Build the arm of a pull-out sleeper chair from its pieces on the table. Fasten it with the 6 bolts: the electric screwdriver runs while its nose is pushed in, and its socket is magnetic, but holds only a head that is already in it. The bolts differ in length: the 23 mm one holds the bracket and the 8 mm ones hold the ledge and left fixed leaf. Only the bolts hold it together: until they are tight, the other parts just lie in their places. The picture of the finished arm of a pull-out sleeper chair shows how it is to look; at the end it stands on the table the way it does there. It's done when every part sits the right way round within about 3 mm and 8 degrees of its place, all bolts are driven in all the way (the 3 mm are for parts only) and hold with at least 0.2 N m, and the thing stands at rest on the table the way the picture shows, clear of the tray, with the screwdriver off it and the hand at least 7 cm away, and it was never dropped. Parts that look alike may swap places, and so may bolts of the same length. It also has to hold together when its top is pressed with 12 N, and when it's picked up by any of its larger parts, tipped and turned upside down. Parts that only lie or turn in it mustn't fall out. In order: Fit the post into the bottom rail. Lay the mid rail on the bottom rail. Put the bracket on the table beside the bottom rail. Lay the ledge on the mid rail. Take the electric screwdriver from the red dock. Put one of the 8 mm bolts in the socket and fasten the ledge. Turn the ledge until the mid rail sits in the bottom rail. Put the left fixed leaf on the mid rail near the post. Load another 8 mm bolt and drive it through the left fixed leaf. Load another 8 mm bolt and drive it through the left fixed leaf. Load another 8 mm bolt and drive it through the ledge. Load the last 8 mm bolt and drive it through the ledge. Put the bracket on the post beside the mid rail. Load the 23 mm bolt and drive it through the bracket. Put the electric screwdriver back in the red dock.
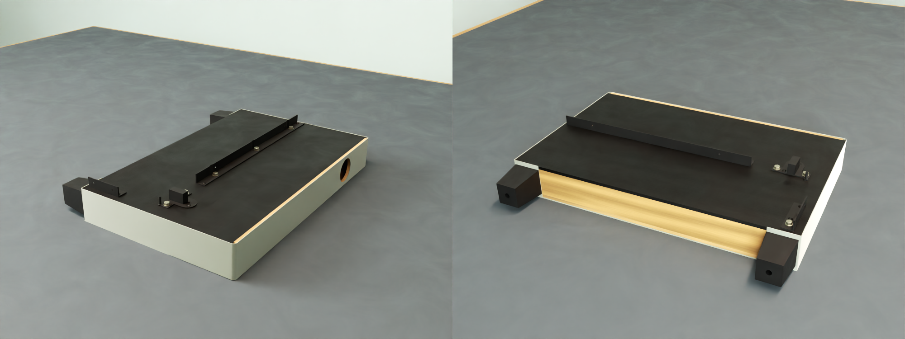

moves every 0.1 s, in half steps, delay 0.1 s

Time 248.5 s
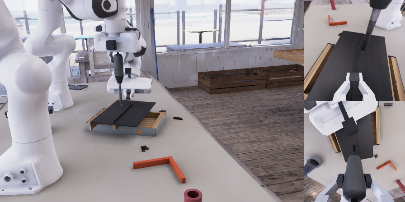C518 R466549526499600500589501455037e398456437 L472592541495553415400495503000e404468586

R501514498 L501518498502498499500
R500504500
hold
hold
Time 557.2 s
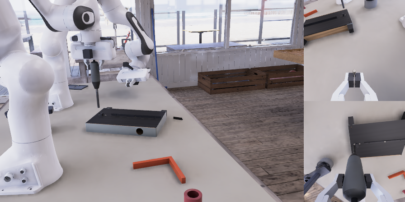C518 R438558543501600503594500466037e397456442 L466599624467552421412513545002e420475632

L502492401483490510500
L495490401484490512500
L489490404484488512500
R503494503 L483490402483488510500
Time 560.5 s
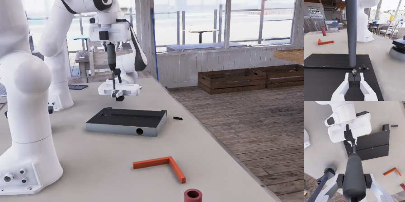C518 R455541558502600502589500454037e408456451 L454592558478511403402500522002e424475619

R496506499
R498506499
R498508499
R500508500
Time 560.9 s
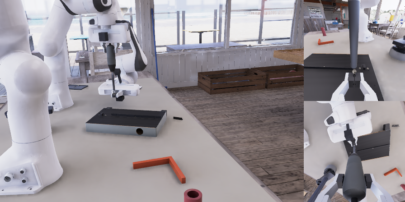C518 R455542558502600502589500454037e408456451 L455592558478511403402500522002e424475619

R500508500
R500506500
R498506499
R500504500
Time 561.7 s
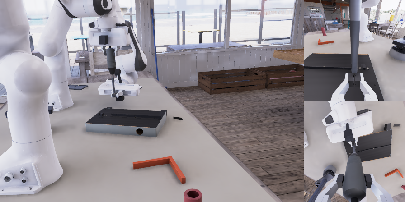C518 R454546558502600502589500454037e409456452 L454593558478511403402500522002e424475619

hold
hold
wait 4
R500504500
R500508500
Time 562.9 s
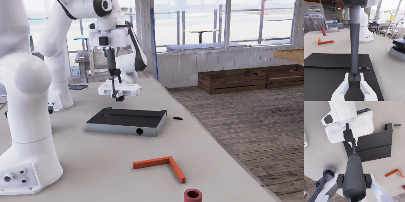C518 R454547558502600502589500454037e410456453 L455593558478511403402500522002e424475619

R500506500 L500496500498500499500
L500496500498500499506
R500502500500496500500
R500498500500488500500
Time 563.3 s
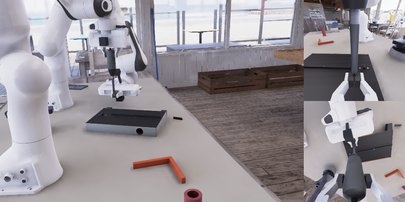C518 R454547558501600502589500454037e410456453 L454593558478510403402500522003e424475619

R500498500500482500500
R500498500500482500500
R498500499500488500500
hold
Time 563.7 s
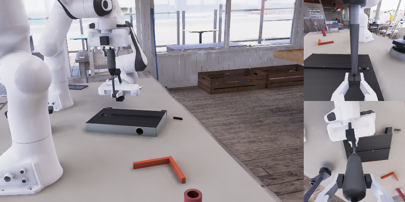C518 R454546558501600502593500462037e410456452 L454593558478510403402500522002e424475619

R500502500500498500500
hold
hold
L500500500500500500514
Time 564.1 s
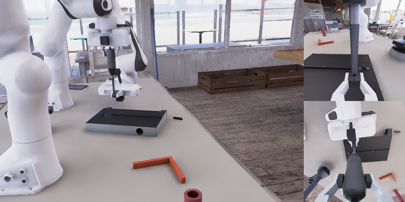C518 R454546558501600503594500466037e409456452 L454593558478510403402500522002e424475619

L500500500500500500506
hold
hold
hold
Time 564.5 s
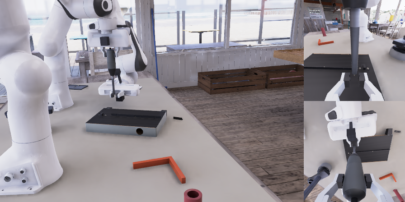C518 R454547558501600502594500466037e410456452 L455593558478510403402500522016e424475619

L500500500500500500497
R500494500
R500492500
R500490500
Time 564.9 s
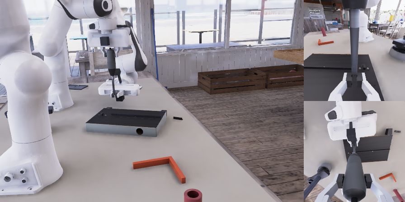C518 R454547558501600502594500466037e410456452 L455592558478510403402500522008e424475619

R499486502
R499482502
R499480502
R500480500 L500502500500500500505
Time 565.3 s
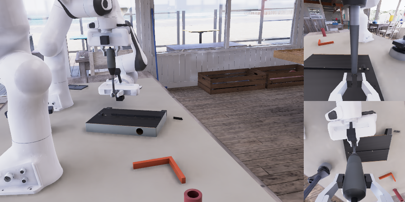C518 R454545558501600502594499466037e409456452 L455592558478510403403500522003e424475619

R501486498
R500486500
R500490500
hold
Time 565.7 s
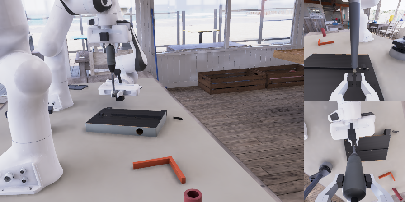C518 R454542558501600503594500466037e408456451 L455592558478510403403500522005e424475619

hold
L500500500500500500497
hold
hold
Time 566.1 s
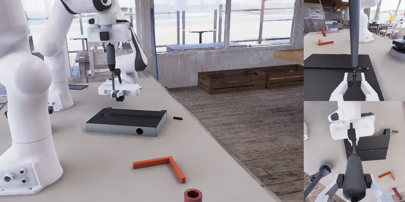C518 R454542558501600502594500466037e408456451 L455592558478510403403500522005e424475619

hold
hold
hold
hold
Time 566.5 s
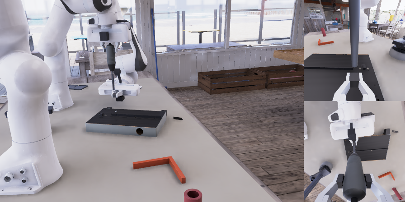C518 R454542558501600502594500466037e408456451 L455592558478510403403500522000e424475619

hold
hold
hold
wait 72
R502498494 L499500502
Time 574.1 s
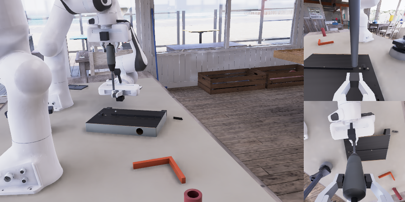C518 R454542558501600502594500466037e408456451 L455592558478510403403500522000e424475619

R509498484 L502500509
R518498465 L505502520502500499500
R530500442 L509504527509502496500
R539500425 L508506523521506491506
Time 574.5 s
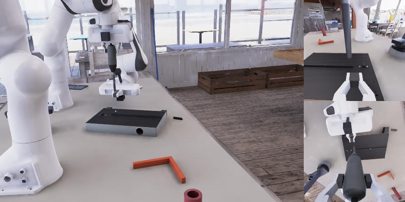C518 R457542553501600503594500466037e406456449 L455593560478512403403501522000e424475619

R543498416498502501500 L504512507538510483500
R544496412 L502516492550514476500
R545496411 L502516486555516473500
R544496412498500499500 L502518486559514472505
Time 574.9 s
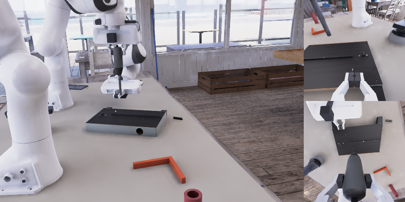C518 R466542535500600502594500466037e400456441 L456596562474541412405506531002e416469615

R544496412 L502520486559514472500
R547498411 L502518486559516472504
R547498411 L501518488559516472500
R544498412498500501500 L501516488560516470500
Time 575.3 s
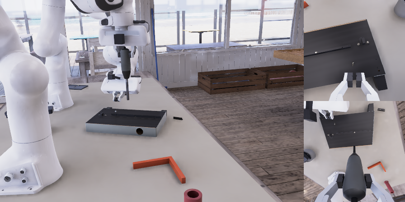C518 R474542519501600502594500466037e394457435 L457599560476573436410508542006e406464606

R544496414 L503516488560516470500
R546496415 L506514487557516472503
R544498414 L504514486553514473500e487504457
R543498416 L503512488544512475500
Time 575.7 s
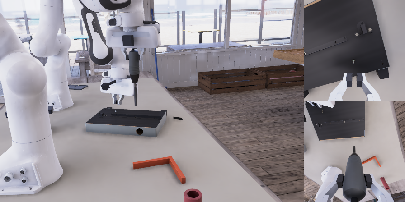C518 R485542498500600501594501466037e391457431 L458603557489597479417503556008e401463600

R540498420498502499500 L503508490532510480500
R536498429 L501506496520506487500
R526498449
R516498471498500499500 L500500500502500499500
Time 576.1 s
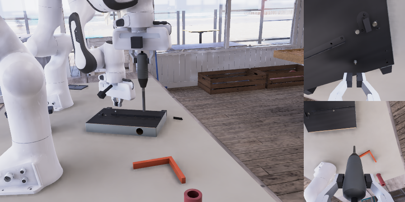C518 R493542482500600501594501466037e390458429 L458604556500600500421500561008e399464593

R507496488
hold
hold
hold
hold
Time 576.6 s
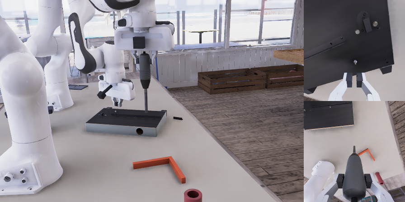C518 R494542480500600500594500466037e390458429 L458604556500600500421500561008e399464593

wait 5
L498504499
L498508499500498500500
L498510501
L498510501500498500500
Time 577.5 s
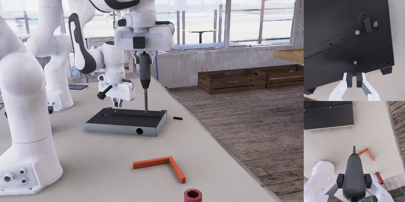C518 R494542480500600500594500466037e390458429 L458605556500600500421500561008e400464592

L499510502500498500500
L500512500500498500500
L500510500
L498510499
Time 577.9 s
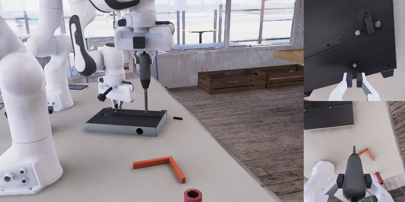C518 R494542480500600500594500466037e390458429 L458607556500600500420500560008e401465591

L500508500
L500508500
L501506498
L500504500
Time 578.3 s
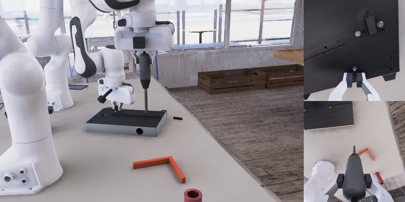C518 R494542480500600500594500466037e390458429 L458609556500600500420500560008e403466590

L500504500
hold
L500502500
hold
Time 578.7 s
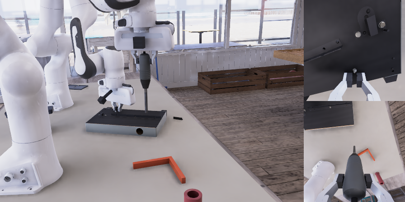C518 R494542480500600500594500466037e390458429 L458610556500600500420500560008e403466590

L500502500
hold
L500502500
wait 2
L500502500
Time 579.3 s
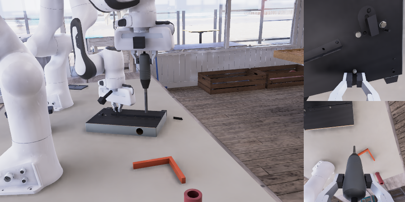C518 R494542480500600500594500466037e390458429 L458611556500600500420500560008e404467589

hold
L500502500
hold
hold
L500504500
hold
L500500500
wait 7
L500498500
hold
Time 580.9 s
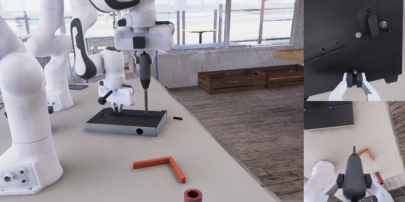C518 R494542480500600500594500466037e390458429 L458611556500600500420500560008e404467589

L500498500
L500500500500500500503
L500500500500500500503
L500500500500500500503
L500500500500500500497
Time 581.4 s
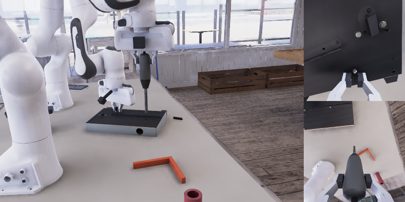C518 R494542480500600500594500466037e390458429 L458610556500600500420500560011e404467589

hold
hold
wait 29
L499500498
hold
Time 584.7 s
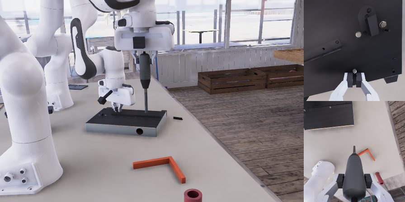C518 R494542480500600500594500466037e390458429 L458610556500600500420500560006e404467589

L497500495
hold
hold
L498500499
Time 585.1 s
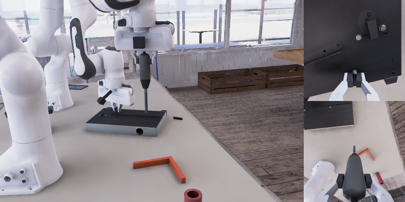C518 R494542480500600500594500466037e390458429 L457610555500600500420500560006e403467589

L498500499500500500497
hold
hold
hold
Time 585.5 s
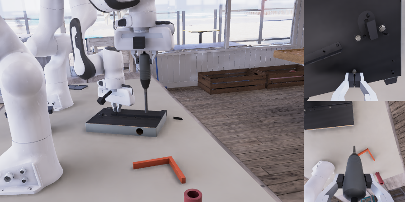C518 R494542480500600500594500466037e390458429 L457610555500600500420500560002e403467589

hold
hold
hold
hold
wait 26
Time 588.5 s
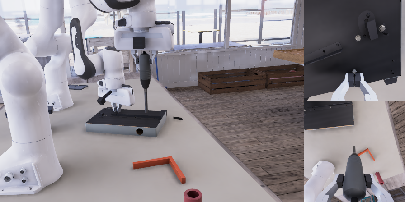C518 R494542480500600500594500466037e390458429 L457610555500600500420500560002e403467589

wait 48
R495496511 L500494500
R489496524 L500486500
R476494550500502500500 L501472498498498501500
R464492571500504500500 L500462500493498504500
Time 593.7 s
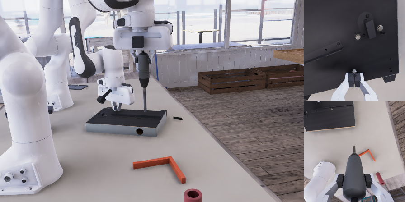C518 R492541483500600500594500465037e390458429 L457609555500600500420500560002e402466590

R457492584500504500500 L499464502479494509500
R457494584502504501500 L497476503467492516500e497488541
R459494584 L495484503457488522500
R458490588502504499500 L495486503448486525500
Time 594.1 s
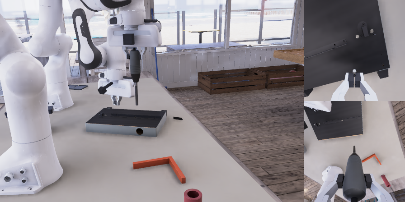C518 R485540498500600500593500462037e390458431 L457603555494599486418503556002e399462597

R455490589 L496486501443486526500
R457490592502504501500 L498484501441486528500
R456492594502504501500 L498484501440486530500e533510540
R454490593502504501500 L497484503440484530500
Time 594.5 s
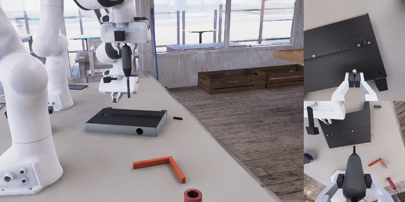C518 R475539520500600501591500459037e393457434 L455599556479580444411508544002e402462603

R452490593502504501500 L497482503438484529500
R453490591502504501500 L498480506438486529500
R453492591502504501500 L500482508441486528500
R454490593 L500484508443486528500
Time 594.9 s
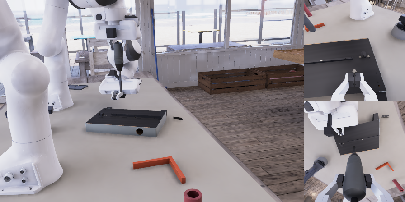C518 R464537539501600501590500456037e398456441 L455595556475544414405506531002e411466612

R458494586502504501500 L497488510450488524500
R464500573 L498492508464492517500
R473508553502502499500 L499494504478496511500
R486516527
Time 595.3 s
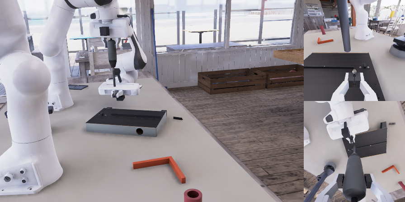C518 R456537556501600502589500454037e405456448 L455592558478513403403501522002e422474620

R495520509
R502516501
R500508500
hold
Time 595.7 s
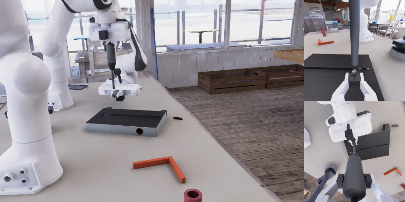C518 R455541558501600502589500454037e408456451 L455592558478511403403500522002e424475621

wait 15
R501502498
R501504498
R501506498
R500508500
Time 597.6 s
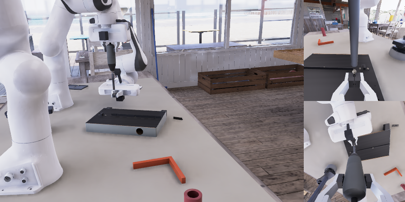C518 R455541558501600503589500454037e408456451 L455592558478511403403500522002e424475621

R500508500
R500508500
R500506500
R498506499
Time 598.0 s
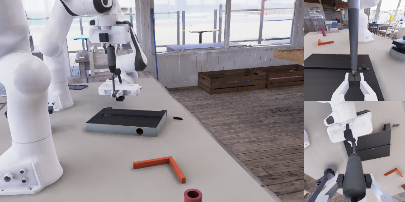C518 R455543558501600503589500454037e409456452 L455592558478511403403500522002e424475621

R498504499
R500504500
R500504500
R500504500
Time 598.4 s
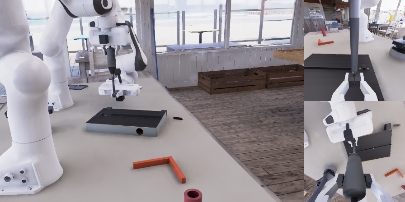C518 R455545558501600503589500454037e409456452 L455592558478511403403500522002e424475621

hold
R500504500 L500498500
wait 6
R501506498
R501508498
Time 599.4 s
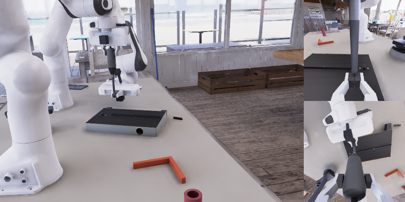C518 R455545558501600503589500454037e409456452 L455593558478511403403500522002e424475621

R500510500
R500510500
hold
R501508498
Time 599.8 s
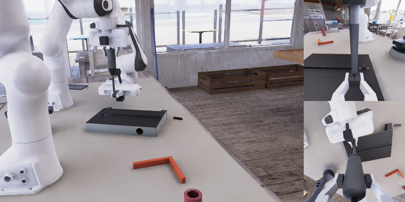C518 R455547558501600502589500454037e410456452 L455593558478511403403500522002e424475621

hold
R500504500
R500500500500492500500
R500498500500484500500 L500496500500500500506
